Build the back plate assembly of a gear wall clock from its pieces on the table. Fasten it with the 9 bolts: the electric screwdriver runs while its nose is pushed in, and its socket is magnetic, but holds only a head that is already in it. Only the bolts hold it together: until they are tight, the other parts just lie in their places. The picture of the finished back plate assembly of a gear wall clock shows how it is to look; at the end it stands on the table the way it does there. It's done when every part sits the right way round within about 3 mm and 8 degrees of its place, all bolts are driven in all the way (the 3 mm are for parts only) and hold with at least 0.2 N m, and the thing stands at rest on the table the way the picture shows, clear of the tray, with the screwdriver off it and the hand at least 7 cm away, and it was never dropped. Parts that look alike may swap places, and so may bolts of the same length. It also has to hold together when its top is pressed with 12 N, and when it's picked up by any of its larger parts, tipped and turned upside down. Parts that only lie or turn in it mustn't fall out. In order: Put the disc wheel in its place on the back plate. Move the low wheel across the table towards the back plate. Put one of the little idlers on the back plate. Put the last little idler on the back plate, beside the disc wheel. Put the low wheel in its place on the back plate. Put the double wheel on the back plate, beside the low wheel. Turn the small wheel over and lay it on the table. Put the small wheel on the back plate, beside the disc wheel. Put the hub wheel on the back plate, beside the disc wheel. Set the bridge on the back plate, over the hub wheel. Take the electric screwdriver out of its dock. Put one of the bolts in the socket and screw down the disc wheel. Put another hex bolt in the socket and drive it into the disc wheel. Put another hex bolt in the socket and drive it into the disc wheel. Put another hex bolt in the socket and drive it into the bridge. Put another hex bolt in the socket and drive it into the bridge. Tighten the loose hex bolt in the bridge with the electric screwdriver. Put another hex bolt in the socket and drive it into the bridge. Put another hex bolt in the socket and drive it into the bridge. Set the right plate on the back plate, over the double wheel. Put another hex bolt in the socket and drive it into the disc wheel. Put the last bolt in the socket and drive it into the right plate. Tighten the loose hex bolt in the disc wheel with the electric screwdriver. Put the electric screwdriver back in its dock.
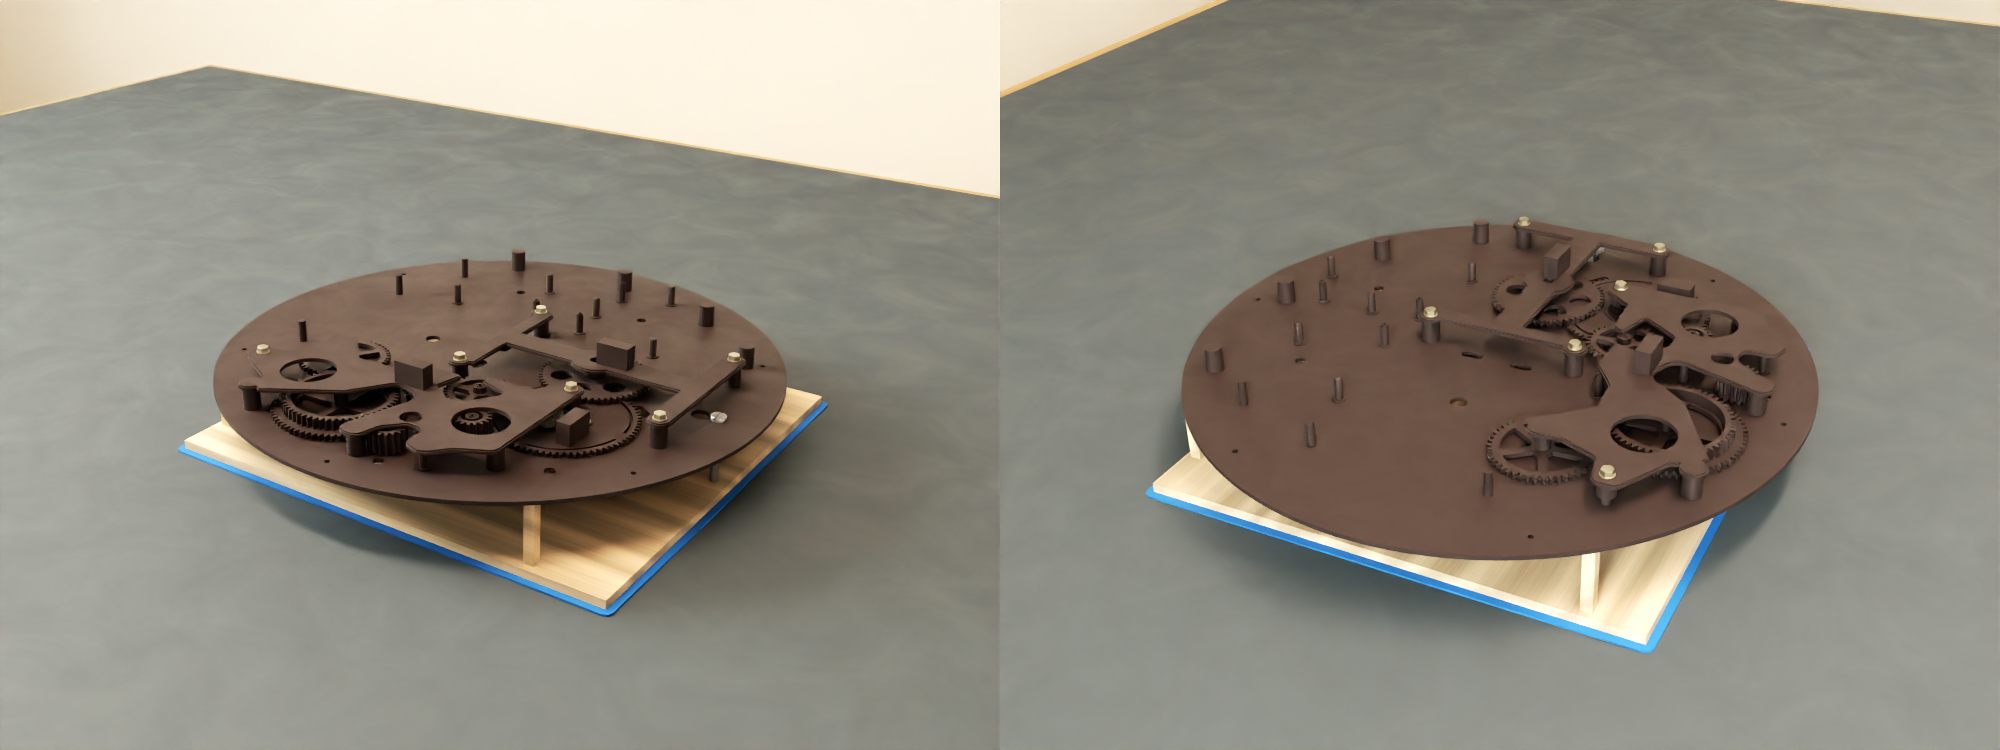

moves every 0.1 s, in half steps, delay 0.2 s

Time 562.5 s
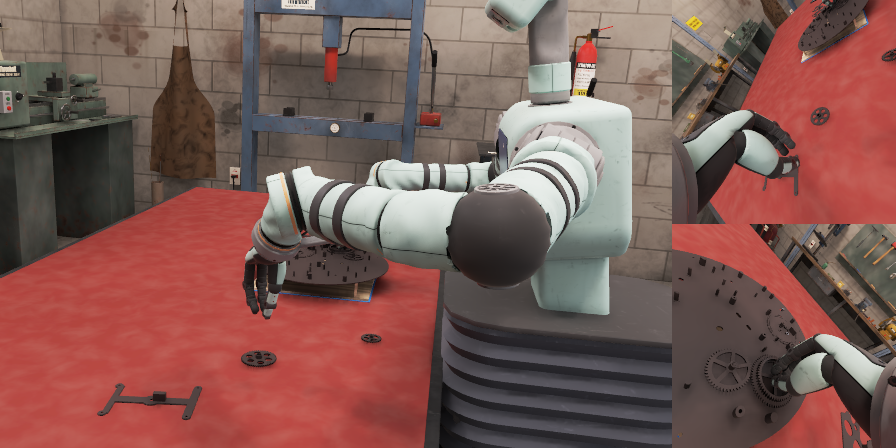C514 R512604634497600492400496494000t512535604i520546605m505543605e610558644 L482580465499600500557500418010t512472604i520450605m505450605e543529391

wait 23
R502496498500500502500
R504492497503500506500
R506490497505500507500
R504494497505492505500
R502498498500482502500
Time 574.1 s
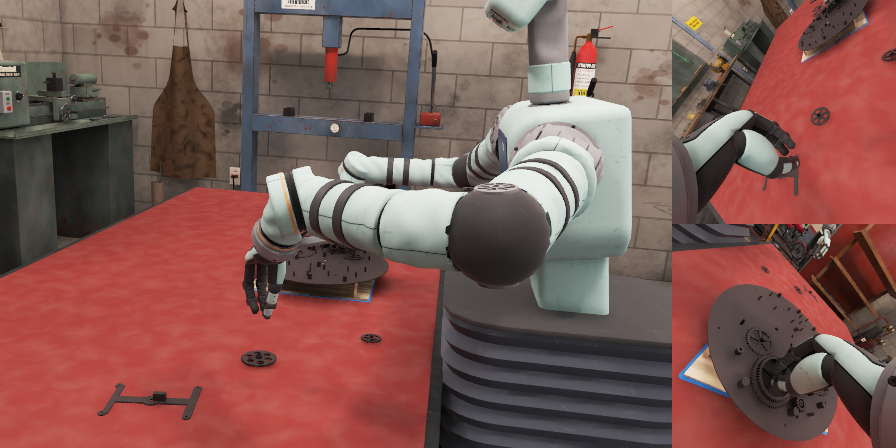C514 R511603635500600496460497408000t513535604i520546605m505543605e589556645 L482580465499600500557500418010t512472604i520450605m505450605e543529391

R504500499500524500500
R504500499500524500500
R502498498500516500500
R502498498500512500500
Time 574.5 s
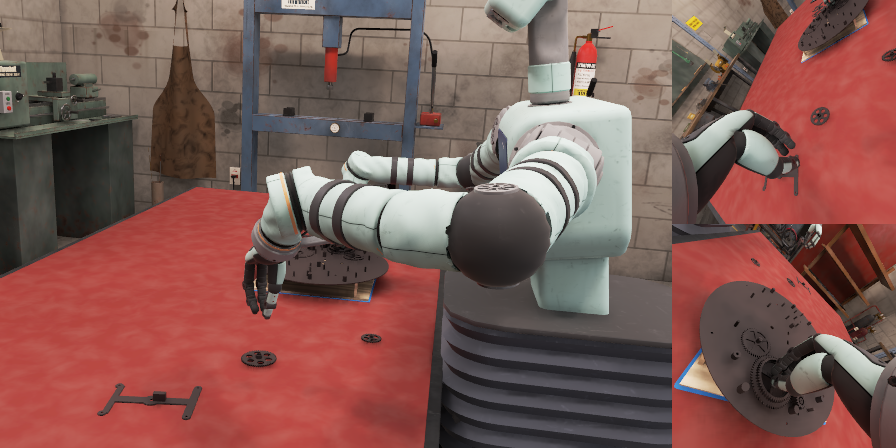C514 R512603635500600496447497415000t513535604i520545605m505543605e593556645 L482580465499600500557500418010t512472604i520450605m505450605e543529391

R504498497500520500500e518508497
R504498497500528500500
R504498497500520500500
R504496497500512500500
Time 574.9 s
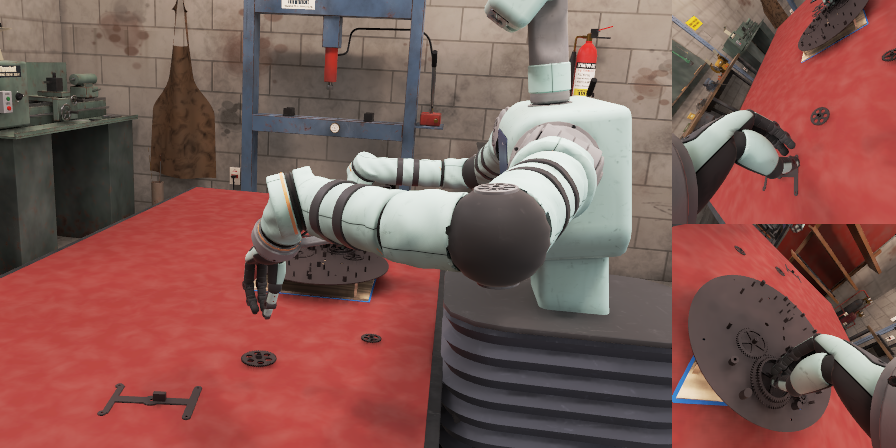C514 R512604634500600496435497424000t513535604i520545605m505543605e597557645 L482580465499600500557500418010t512472604i520450605m505450605e543529391

R504496497500520500500
R504496497500528500500
R502496498500520502500
R502498498500512500500
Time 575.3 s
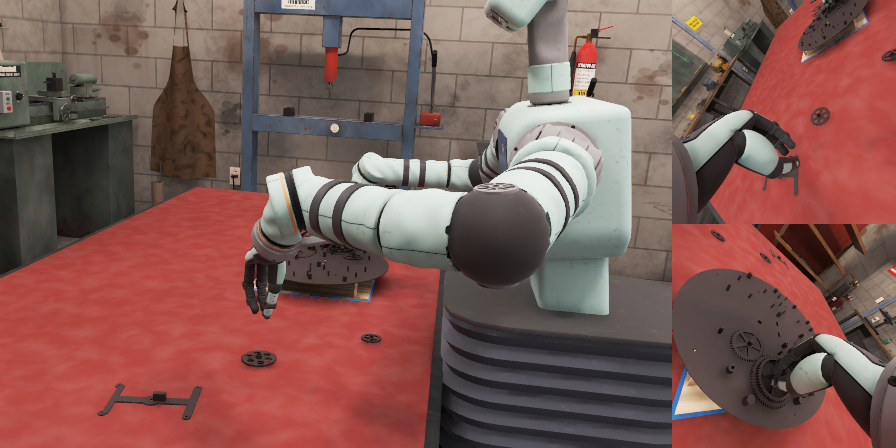C514 R512604634499600497424497435000t513535604i520545605m505544605e601556645 L482580465499600500557500418010t512472604i520450605m505450605e543529391

R502498498500520500500
R504496497500528500500
R504496497498520500500
R502498498498512500500
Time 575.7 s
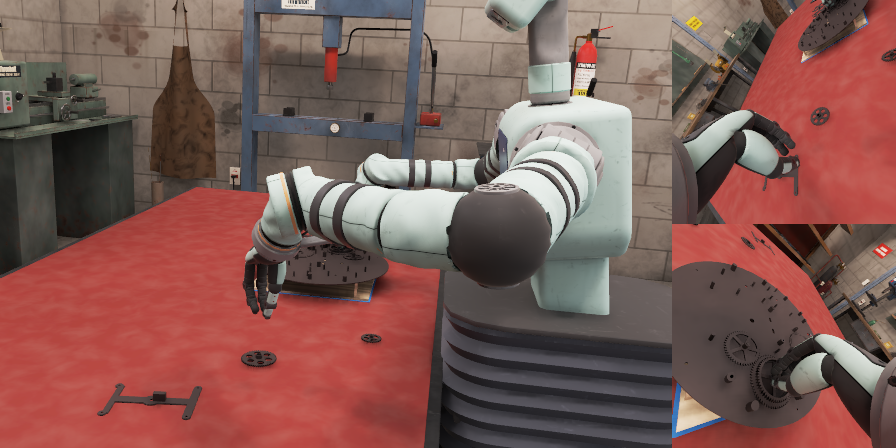C514 R512604634499600497415497448000t513535604i520545605m505544605e604556645 L482580465499600500557500418010t512472604i520450605m505450605e543529391

R502498498500520500500
R502498498500528500500
R502498498500520502500
R504496497500512500500
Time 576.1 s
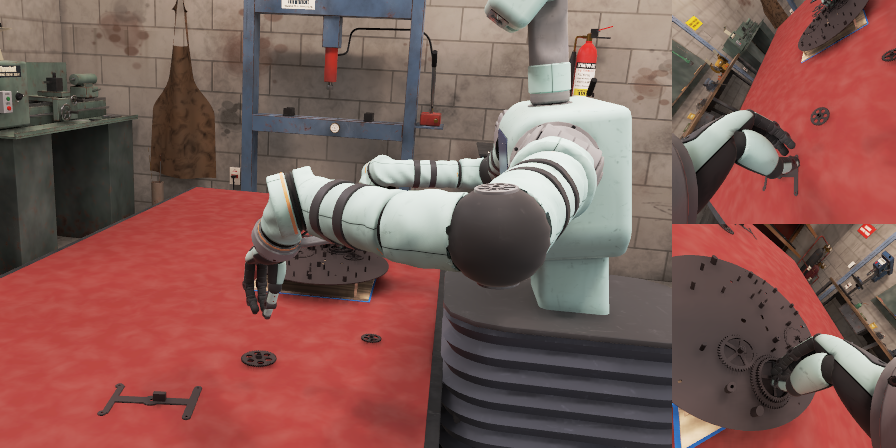C514 R512604634498600497408497462000t512535604i520545605m505544605e606555645 L482580465499600500557500418010t512472604i520450605m505450605e543529391

R502496498500520500500
R502498498500528500500
R502498498500520500500
R502498500500512500500
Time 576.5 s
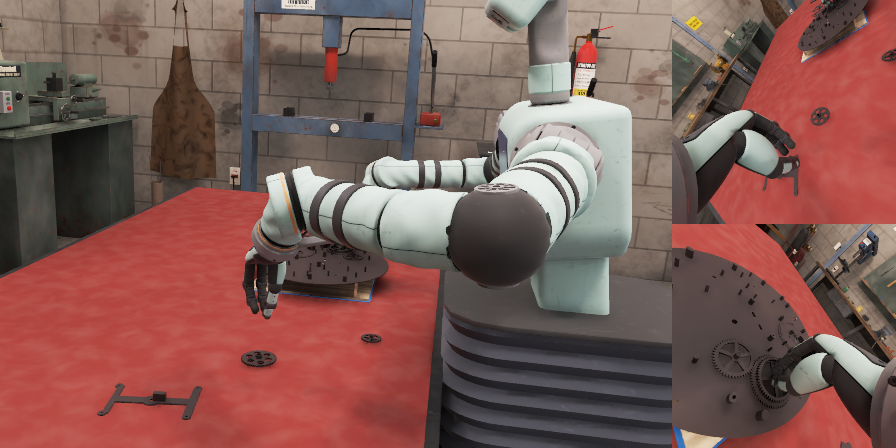C514 R512604634497600497403497476000t512535604i520545605m505544605e608555645 L482580465499600500557500418010t512472604i520450605m505450605e543529391

R502498498500516500500e503514493
R502498498502520500500
R502498498500514502500
hold
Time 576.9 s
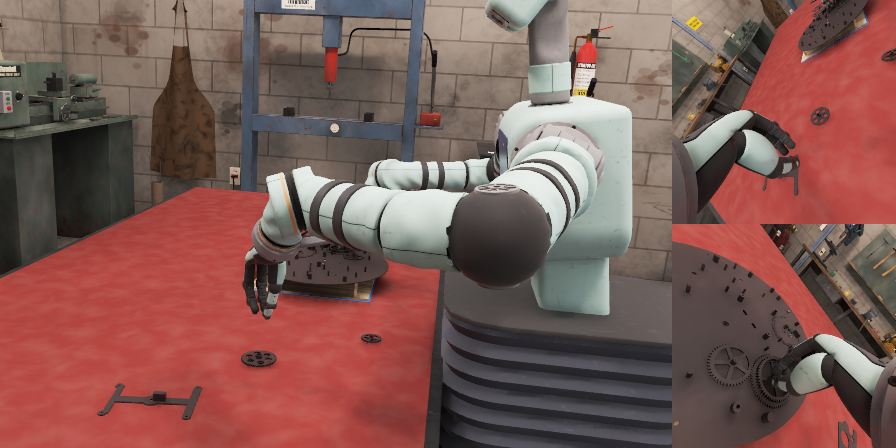C514 R512604634497600497401497490000t512535604i520545605m505544605e609557644 L482580465499600500557500418010t512472604i520450605m505450605e543529391

hold
hold
hold
hold
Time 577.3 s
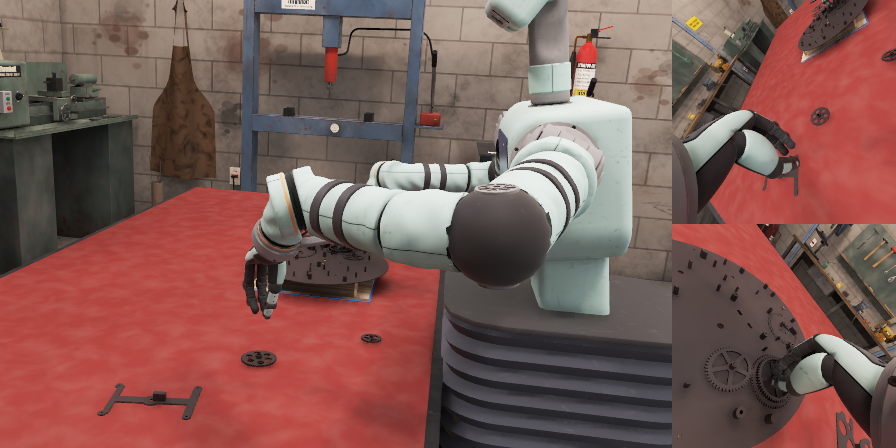C514 R512604634496600497400496494000t512535604i520545605m505544605e610557644 L482580465499600500557500418010t512472604i520450605m505450605e543529391

hold
hold
hold
hold
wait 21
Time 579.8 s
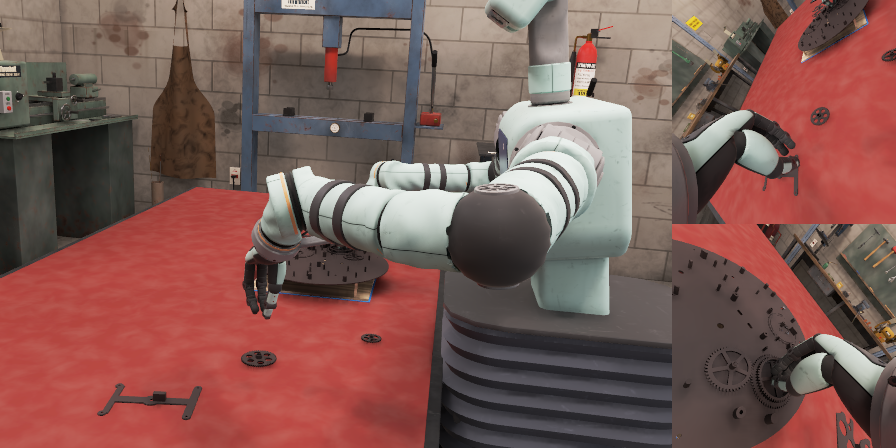C514 R512604634496600497400496494000t512535604i520545605m505544605e610557644 L482580465499600500557500418010t512472604i520450605m505450605e543529391

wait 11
Rt500501500i500501500m500501500
Rt500497500i500503500m500504500
Rt500494500i500505500m500506500
Rt500493500m500507500
hold
hold
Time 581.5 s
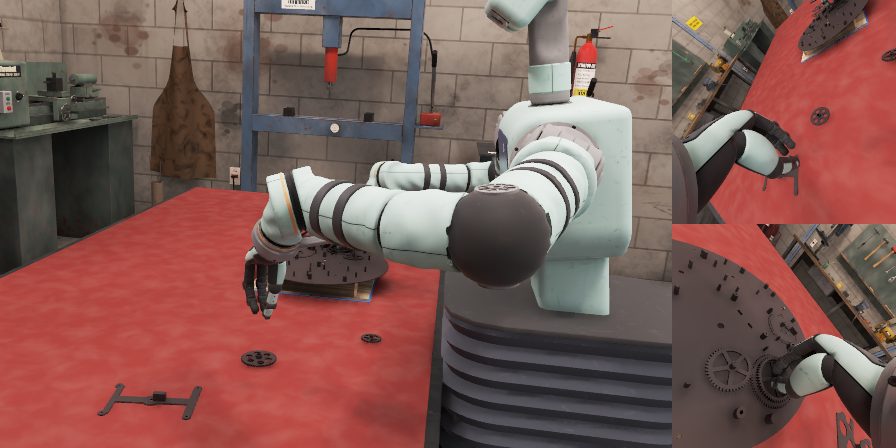C514 R512604634496600497400496494006t512531604i520549605m505549605e610557644 L482580465499600500557500418010t512472604i520450605m505450605e543529391

R502494500
R502490500
R502486500502500498500
R502484498
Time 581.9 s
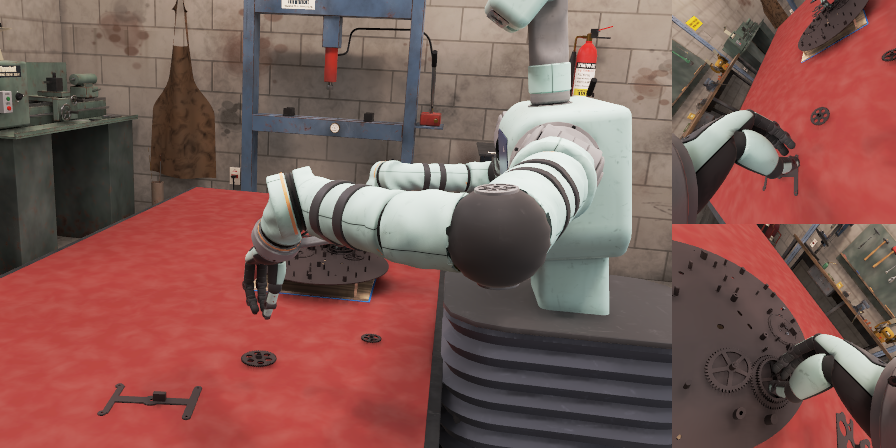C514 R512603634496600497400496494010t512528604i520550605m505551605e610557644 L482580465499600500557500418010t512472604i520450605m505450605e543529391

R504478497500500500500
R504474497
R504480497
hold
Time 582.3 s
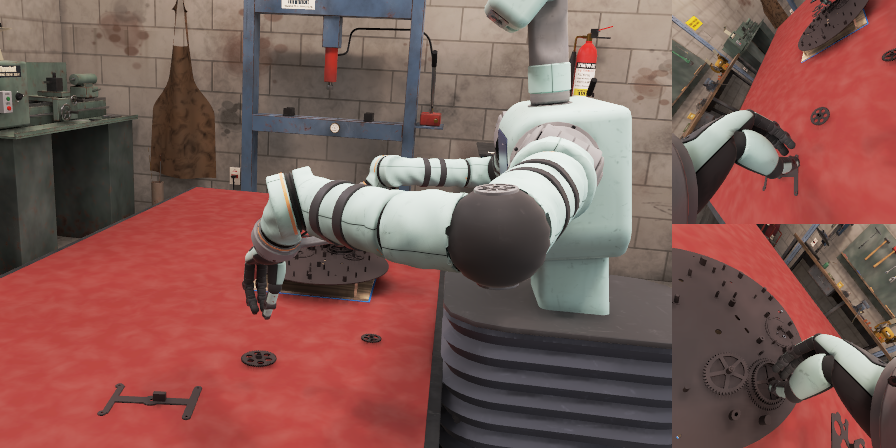C514 R512599633497600498400497494010t512528604i520550605m505551605e609554645 L482580465499600500557500418010t512472604i520450605m505450605e543529391

R502494500
hold
hold
hold
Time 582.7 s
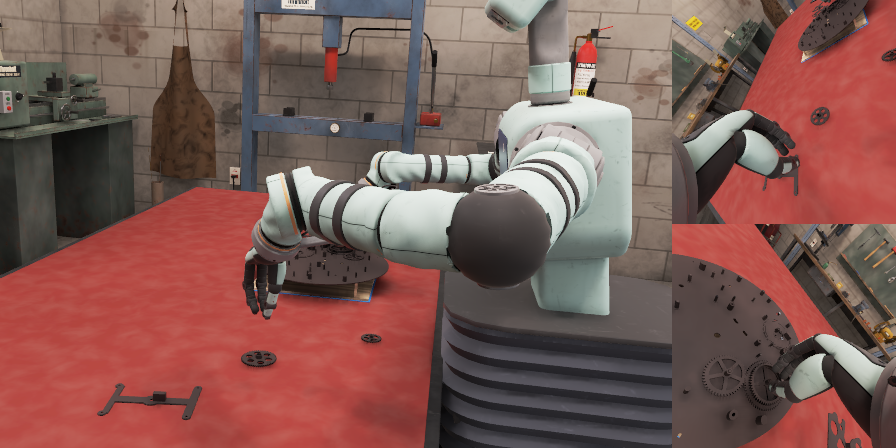C514 R512598633497600498400497494010t512528604i520550605m505551605e610553646 L482580465499600500557500418010t512472604i520450605m505450605e543529391

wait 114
Lt500502500i500497501
Lt500510502i500487503m499506495
Lt500524502i499473502m499515478
Lt500532500i496468499m499514466
Lt501529497i493474496m501506466
Li495486496
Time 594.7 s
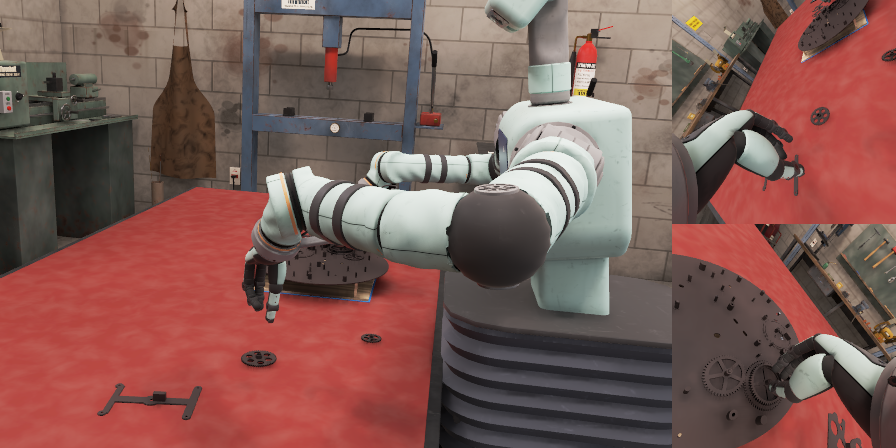C514 R512598633497600498400497494010t512528604i520550605m505551605e610553646 L482580465499600500557500418036t512493607i519425608m504464583e543529391

Li497495498
Lm500500497
Lm500500499
hold
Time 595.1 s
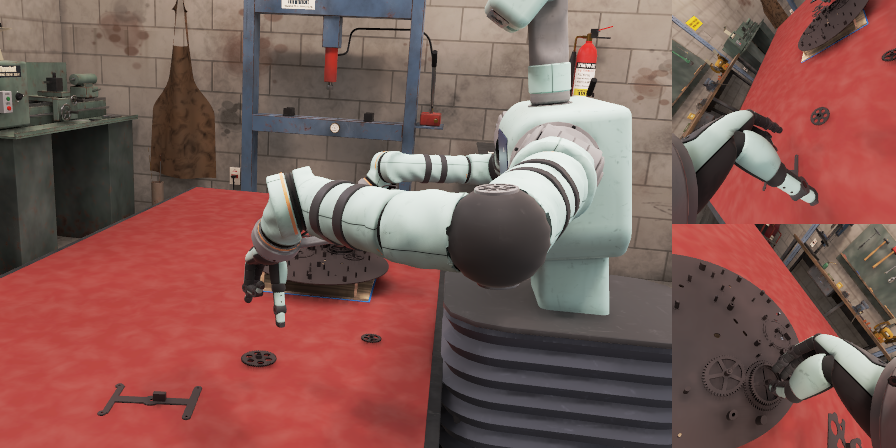C514 R512598633497600498400497494010t512528604i520550605m505551605e610553646 L482580465499600500557500418061t513511603i513411604m505464563e543529391

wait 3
Rt500498501i500503501m500498500
Rt500489503i499514503m499491492
Rt500475502i498527502m499485477
Rt500468499i495532498m500488469
Rt501472497i496524496m501496471
Ri495513496m501499483
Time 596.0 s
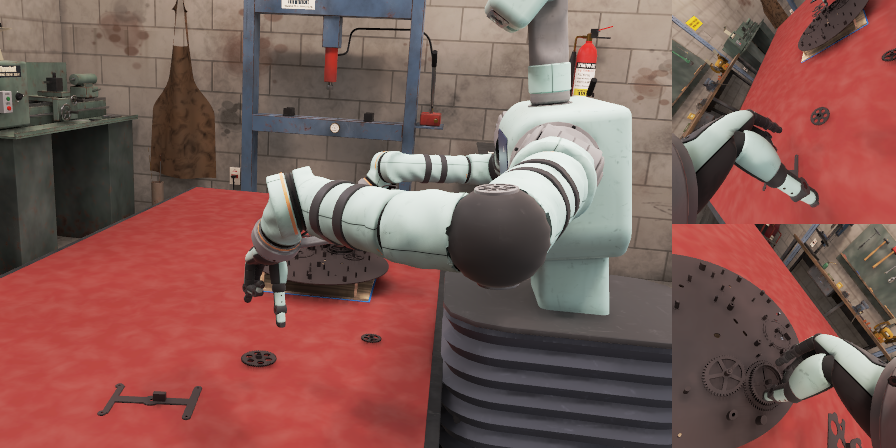C514 R512598633497600498400497494037t512506607i518576608m504536583e610553646 L482580465499600500557500418061t513511603i513411604m505464563e543529391

Rm501499492
Rt500497499m500500495
hold
hold
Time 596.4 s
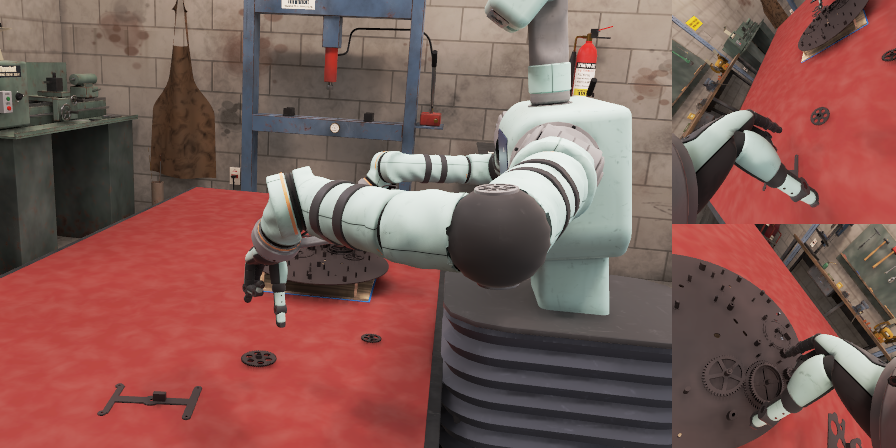C514 R512598633497600498400497494059t513490603i513589604m505536565e610553646 L482580465499600500557500418061t513511603i513411604m505464563e543529391

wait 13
Lt500494501i500506501
R499486494500498500500 L510502511500502500500t500490499i500512497
R498470488500494500500 L520506525500506500500t500487495i500516490
R495460472500486500500 L529510538500512500500t500487488i500513487
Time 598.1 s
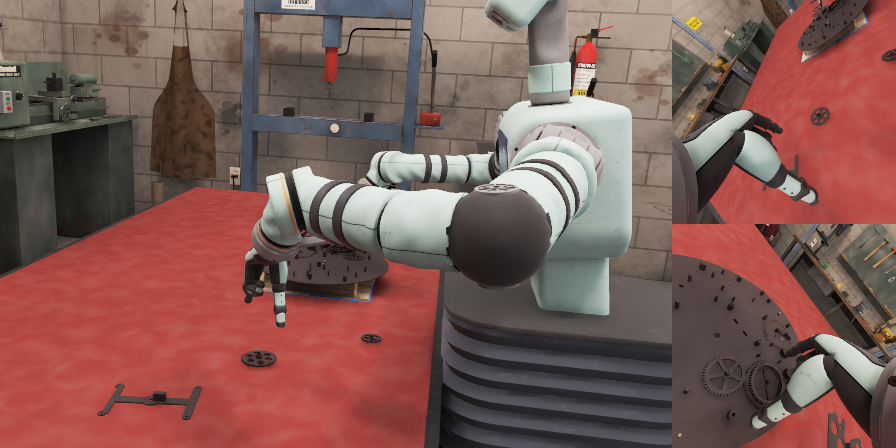C514 R512597633497600498400497493060t513490603i513589604m505537563e609552646 L483580466499600500556500417052t513505604i513418604m505464563e542530391

R494460454502476500500 L534514547500520500500t500489488i500510490
R494462440502468500500 L540520558500528500500t500489492i500510496
R493464430502464498500 L547524565500532500500t501490496i501510499
R492466428502464498500 L552530568500534500500t501490499i502512500
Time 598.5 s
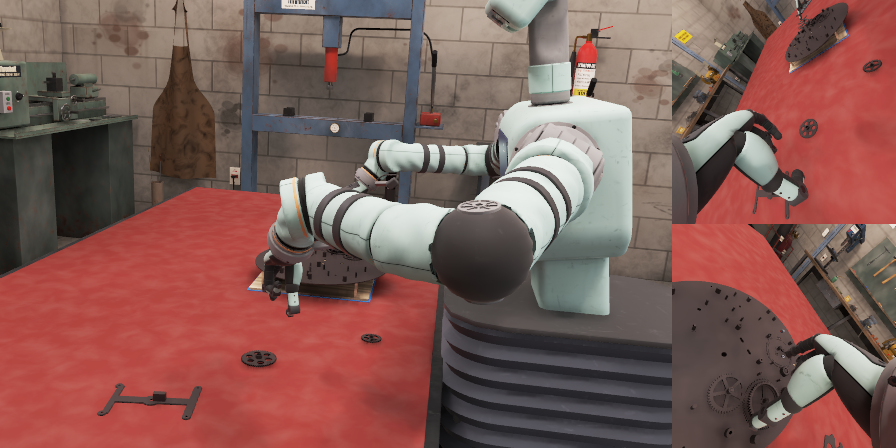C514 R511589624498600499403497477060t513490603i513589604m505537563e605547648 L490584477499600500544500410028t513490592i513435592m505464563e538536394

R495470432500468500500e460500503 L556532570502534500500t501489499i501505500
R496472442500472500500 L556532570502534500500i500505500
R497474448500474498500 L556530572500534500500
R497476456500478498500 L555530572500534500500t499503500i500503499
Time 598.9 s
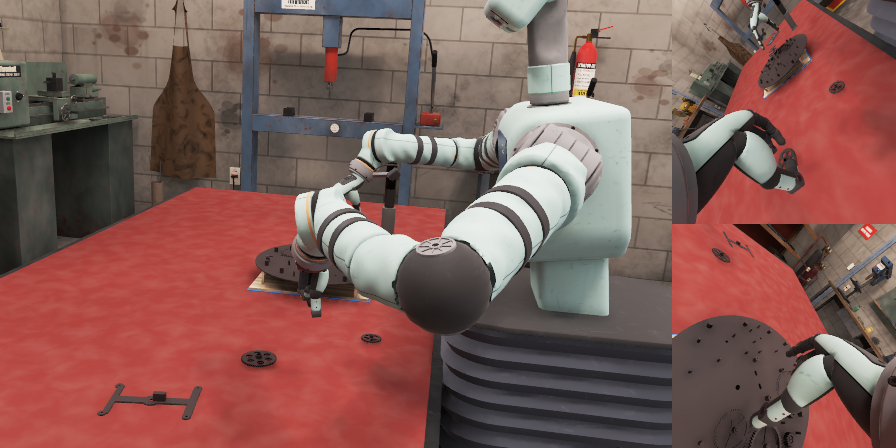C514 R509583609499600500411499454060t513490603i513589604m505537563e597546649 L502591492499600500519500402011t514477591i515444592m505464563e532548401

R496480464500482500500 L554530570502534500500t500499498i502509496m500500498
R498486478500488500500 L552526568502534500500t501490495i503514492m500500497
L551522564500532500500t502485494i503515492
R502496498 L549520561500530500500t500503502i498493504m500500502e480538562
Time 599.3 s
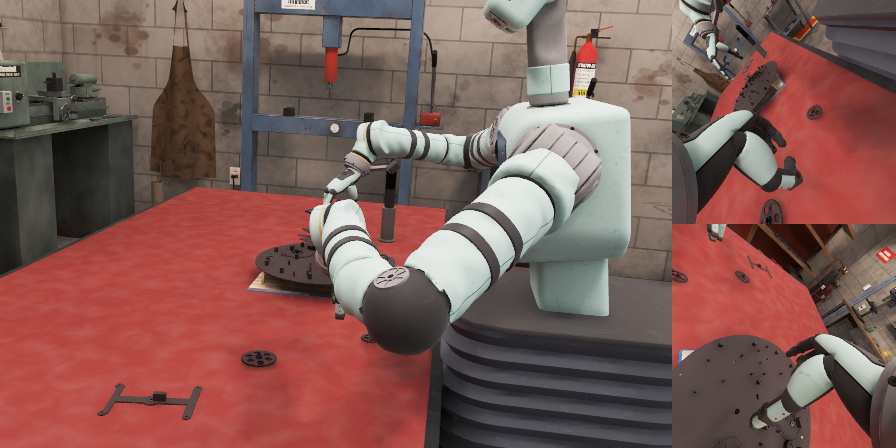C514 R508580601500600501418500442060t513490603i513589604m505537563e590545649 L513599508499600500493500400003t514474589i516454588m505463561e524559414

L544520558502528500500t500505504m500500502
L539520550502524500500
L533522543500520500500t500502501
L524522533500516500500
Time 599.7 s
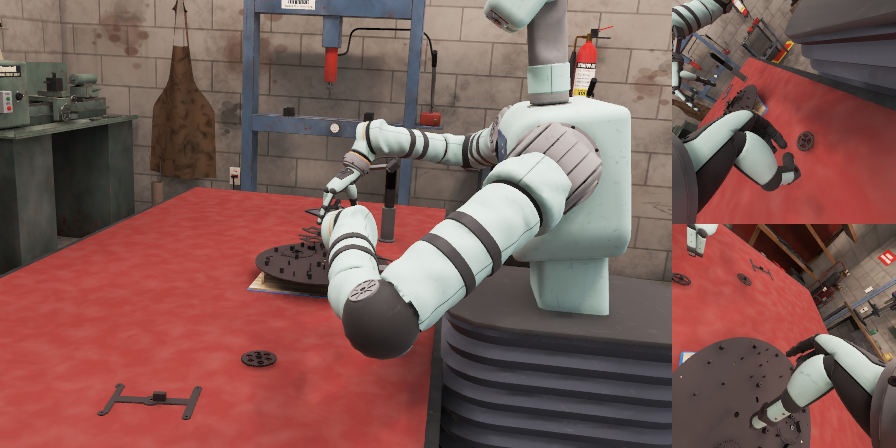C514 R508579601500600500419500442060t513490603i513589604m505537563e590545649 L523604521499600500472500404005t515474590i515448592m505464562e521566427

L516524522500510500500
L510524511502506500500
L506522501
L502512498
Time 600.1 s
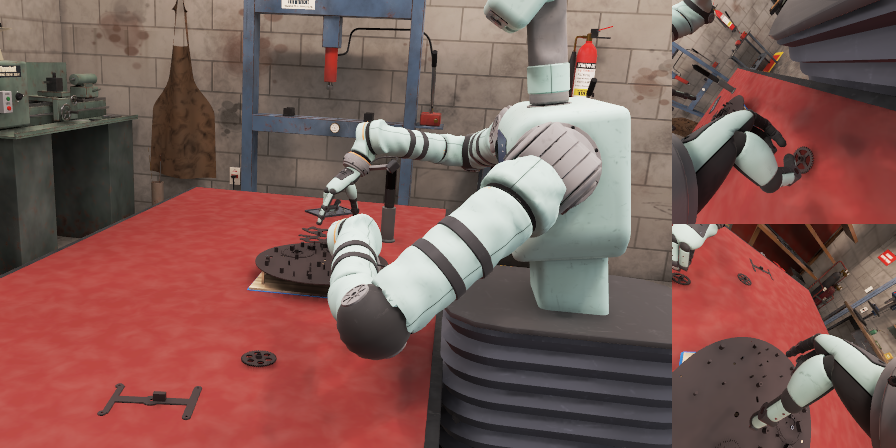C514 R508579601500600500419500442060t513490603i513589604m505537563e590545649 L526610527499600500463500407007t515474590i515447592m505464562e520570434

L502502498
hold
hold
hold
hold
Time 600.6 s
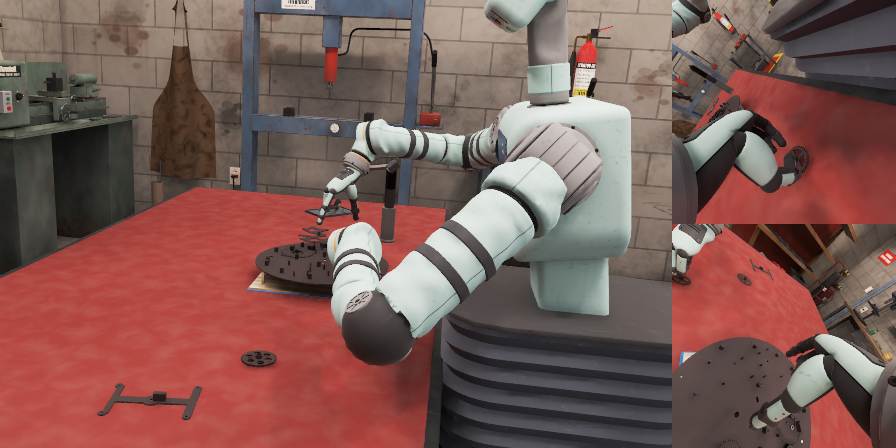C514 R508579601500600500419500442060t513490603i513589604m505537563e590545649 L526612527499600501463501407007t515474590i515447592m505464562e521571433

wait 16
L502498498
L500504498
L498512498498498500500
L496514499
L495514497
L497510496
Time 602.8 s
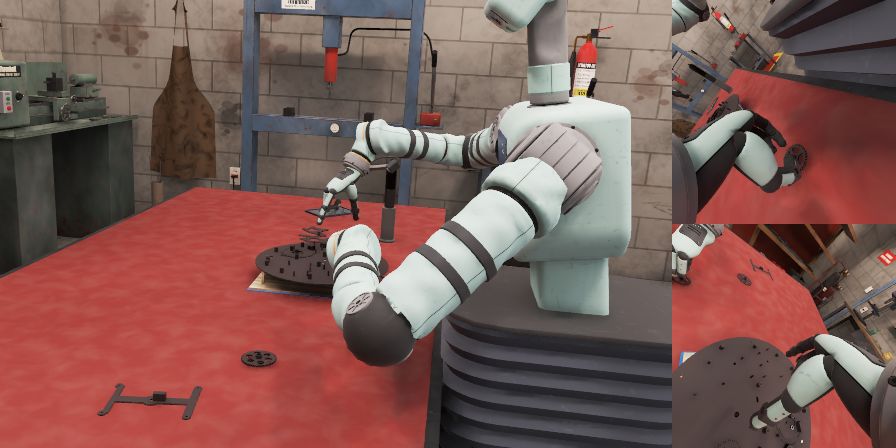C514 R508579601500600500419500442060t513490603i513589604m505537563e590545649 L526614527500600500464500407007t515474590i515447592m505464562e522572434

L500508498
hold
hold
hold
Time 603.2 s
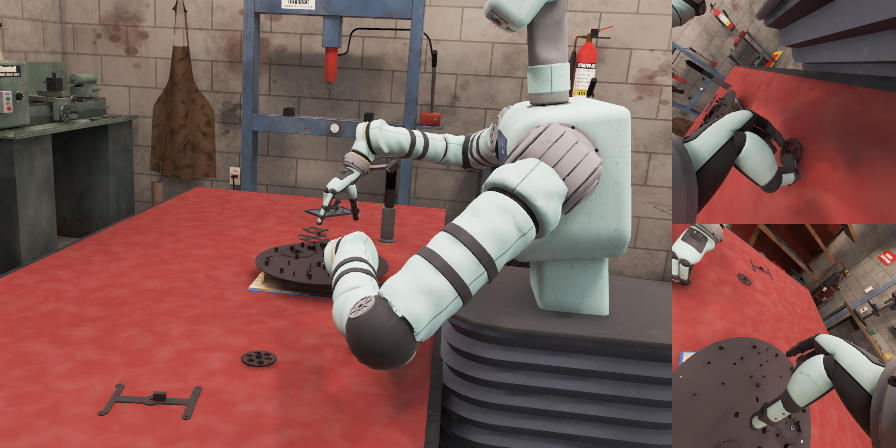C514 R508579601500600500419500442060t513490603i513589604m505537563e590545649 L525617527499600500464500407007t515474590i515447592m505464562e523573434

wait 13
Lt500499500i500501500
L502500500
L502502500
L502502498
Lt500501500i500501500
L500500498t500497500i501505500
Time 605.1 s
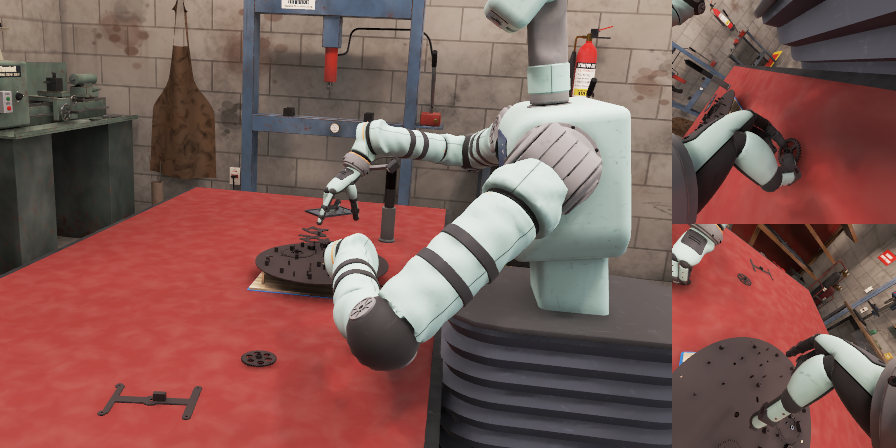C514 R508579601500600500419500442060t513490603i513589604m505537563e590545649 L525617527499600500464500407005t515474590i515447592m505464562e523573434

hold
L502502498t500496500i501505500
Lt500497500i500505500
Li500499500
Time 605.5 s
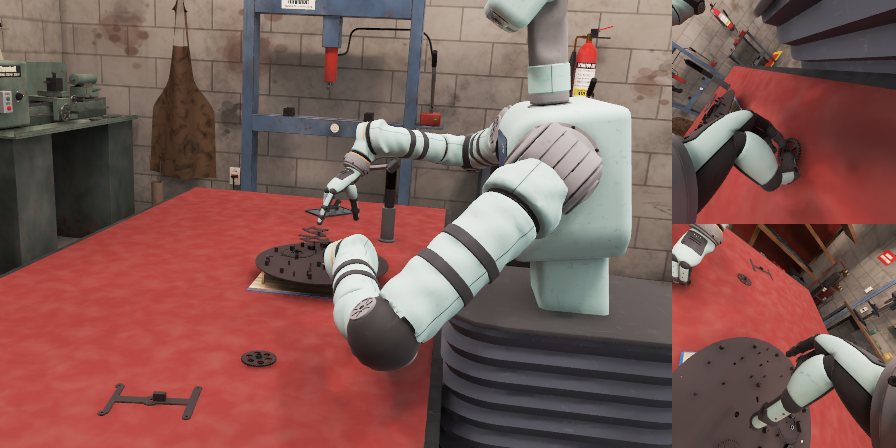C514 R508579601500600500419500442060t513490603i513589604m505537563e590545649 L525617527499600500464500407001t515472590i516452591m505464562e523573434

Lt500502500i500499500
Lt500500499i500501499
Lt500498499i500504499m500500498
Lt501495498i501506498m500500497
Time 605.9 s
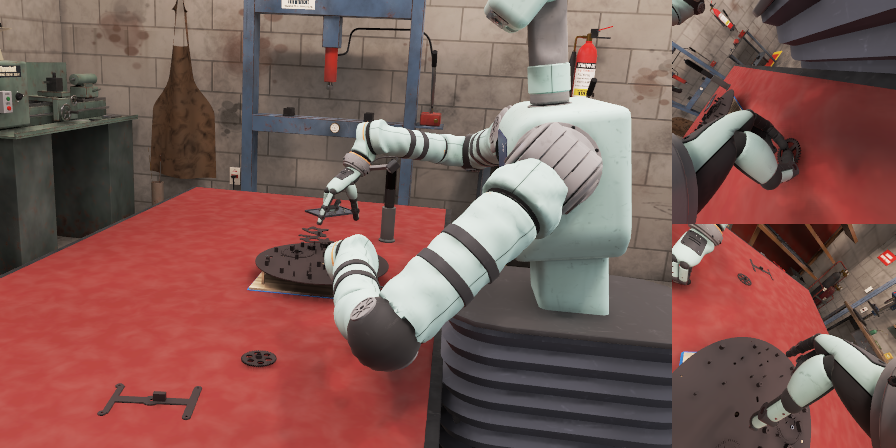C514 R508579601500600500419500442060t513490603i513589604m505537563e590545649 L525617527499600500464500407000t515470590i516453591m505464562e523573434

hold
Lm500500497
hold
Lm500500497
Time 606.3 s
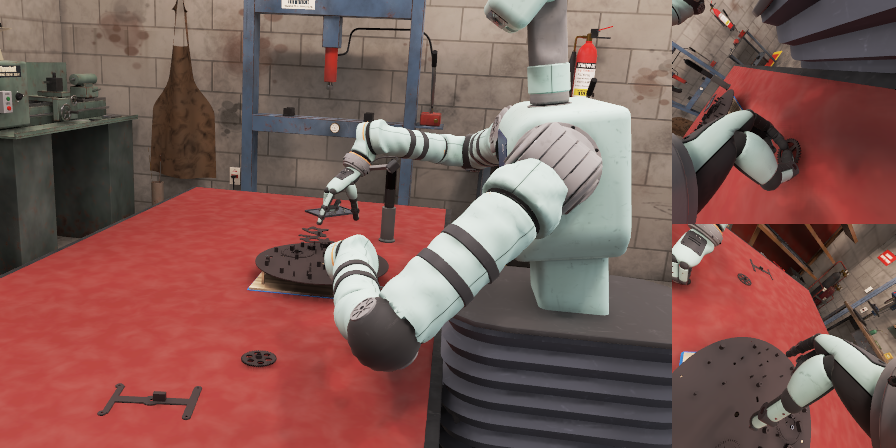C514 R508579601500600500419500442060t513490603i513589604m505537563e590545649 L525618527499600500464500407000t515470589i516454591m505463558e523573434

hold
L502494498m500500497
L502486498
L502478500t500495498i501506498m500500498
L502474500m500499498e496494501
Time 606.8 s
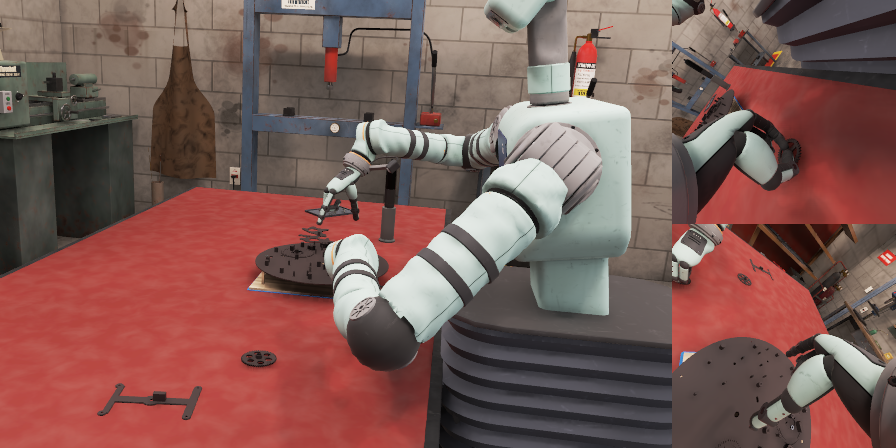C514 R508579601500600500419500442060t513490603i513589604m505537563e590545649 L525616527499600500464500407000t515470590i516454591m505463555e523573434

L502478500
Lt500494498i500506497
hold
Lt501494497
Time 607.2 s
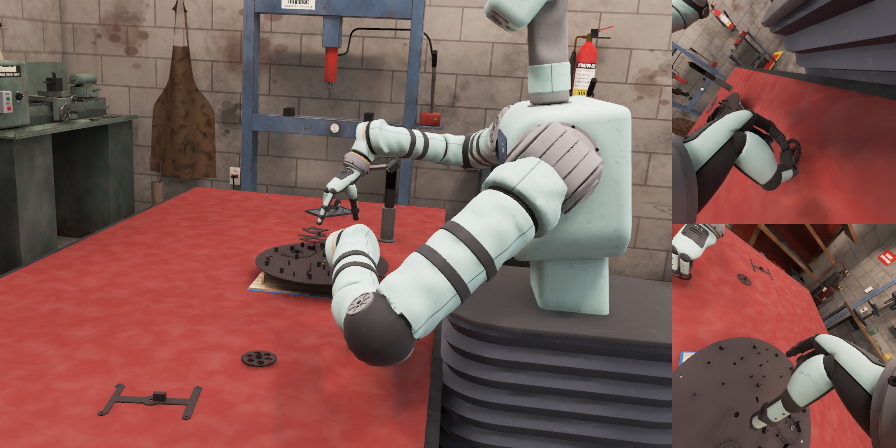C514 R508579601500600500419500442060t513490603i513589604m505537563e590545649 L525613527499600500464500407000t515470590i516455592m505462553e522572434

hold
hold
hold
hold
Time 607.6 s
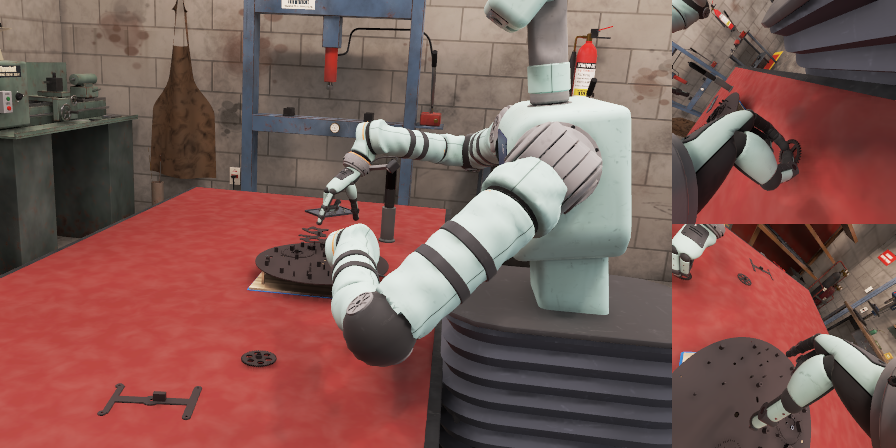C514 R508579601500600500419500442060t513490603i513589604m505537563e590545649 L525613527499600500464500407000t515470590i516455592m505462553e522572434

Li501506496
hold
hold
hold
hold
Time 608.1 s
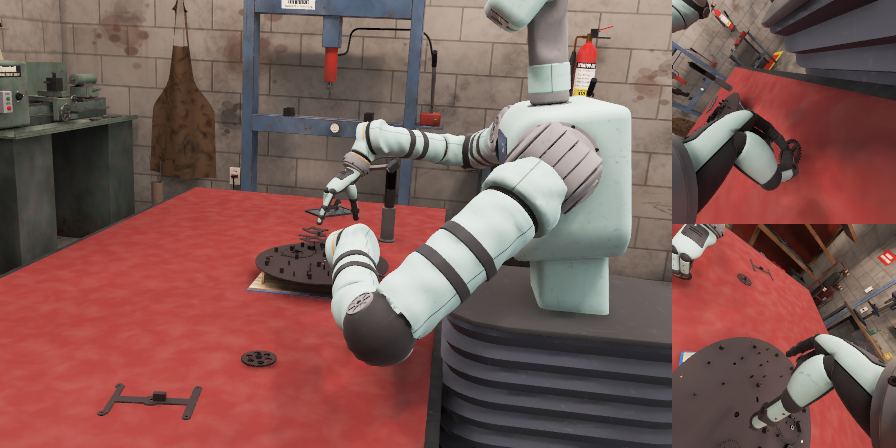C514 R508579601500600500419500442060t513490603i513589604m505537563e590545649 L525613527499600500464500407000t515470590i516455592m505462553e522572434

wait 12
Lt501494498
hold
hold
hold
hold
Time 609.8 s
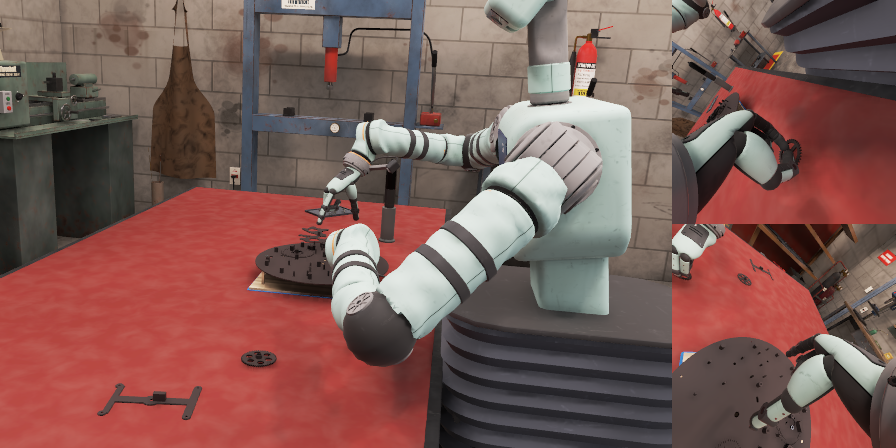C514 R508579601500600500419500442060t513490603i513589604m505537563e590545649 L525613527499600500464500407000t515470591i516455592m505462553e522572434

R501496496t500509502i500491502 L502494498
R498496490t500514502i500486502 L502482500
R495494483498500502500t500516501i500484501 L500470500502498498500
R491492473t500512500i500488500 L496458499502490486500
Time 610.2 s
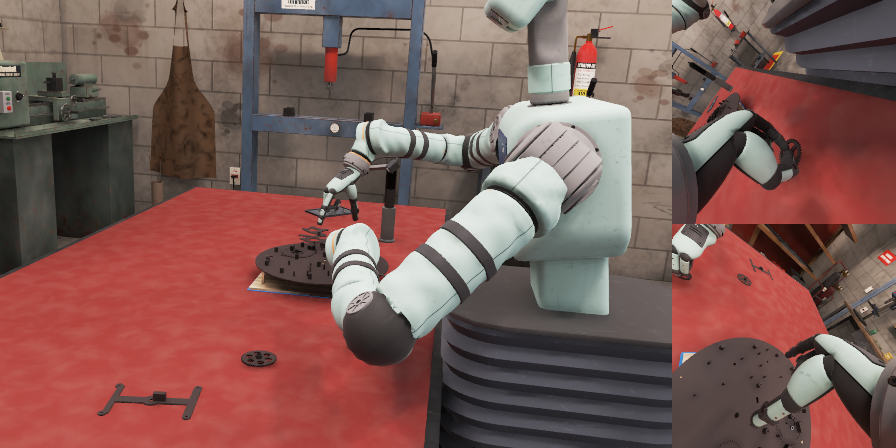C514 R508579601500600500419500442050t513496605i513581605m505537563e590545649 L525611527499600500464500407000t515470591i516455592m505462553e521571434

R488490463498500502500t500509500i500489500 L492450499504482473500
R482486454t500511500i500488500e460520488 L482448503505476467500
R479482447498500502500t500512500i500488500 L471452507504476465500
R476480439499500504500t500510500i500488500 L460458513506476463500
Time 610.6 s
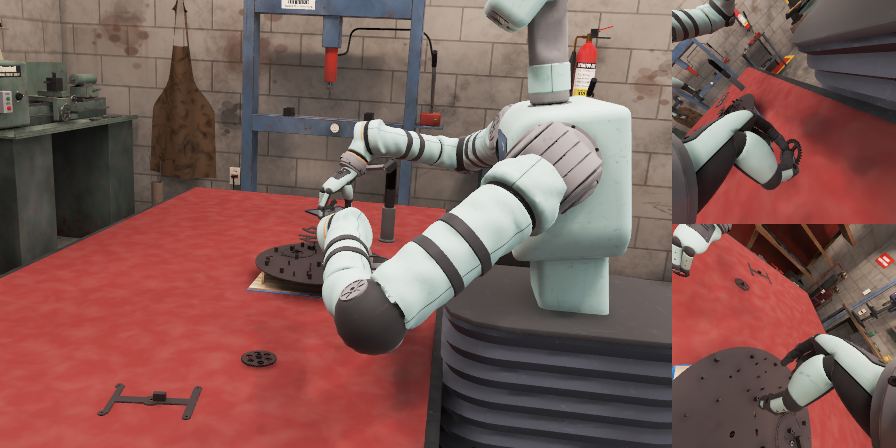C514 R504578593499600499419498442028t513511605i513565606m505537563e583547647 L524601528516599503476507403000t515470591i516455592m505462553e518566433

R473480436497500505500t500510500i500495500 L453468520506474463500
R473482434497500505500t500509500i500494500 L451480524504474465500
R474484431497500505500t500505498i500493498m500500499 L454488526504476465500
R474482429497500505500t501516494i502480493m500500498 L454490528506476464500
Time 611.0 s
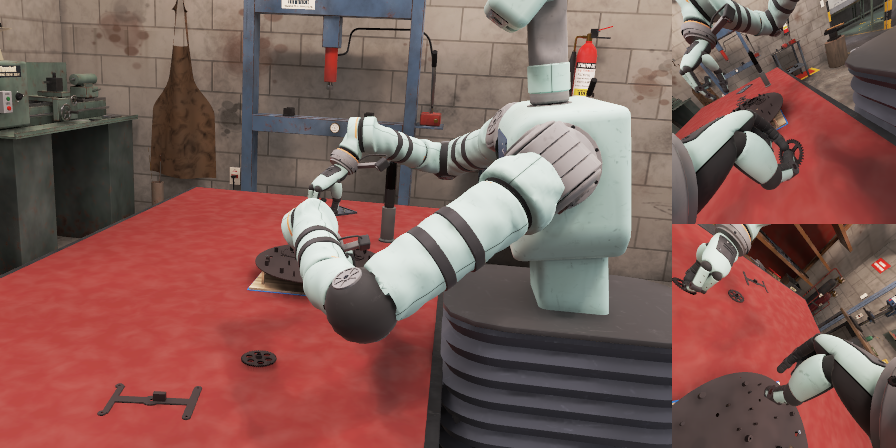C514 R498574579496600498419495442010t513523605i513555606m505536563e570550643 L514595532542590512498514401000t515470591i516456591m505462553e516564435

R472480432497500505500t503525489i505473487m500500497e437518460 L454490528507474466500t500494496
R475482437t502521491i504480490m500500497 L454492526505474467500
R478486443497500505500t501514494i502489494m500500497 L453492524505474467500
R481494448t500493503i498512504m500500502 L454494526504474465500
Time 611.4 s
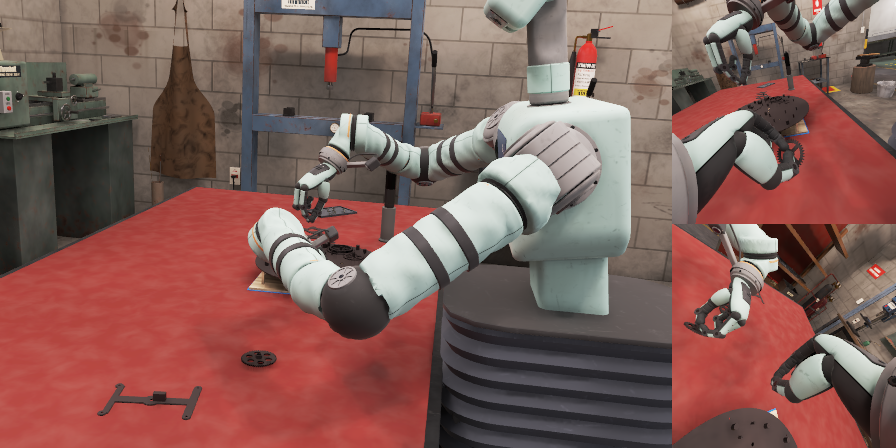C514 R492571565494600496419492442000t513533601i515540601m505537560e556553635 L504593539562575525521515403000t515470591i516456591m505462553e515566441

R484502454 L456496526504474465500
R484512464498500502500m500500503 L458496525505474467500i501504498
R486520476499500504500 L460494525505476467500
R493524485 L463492522503478469500
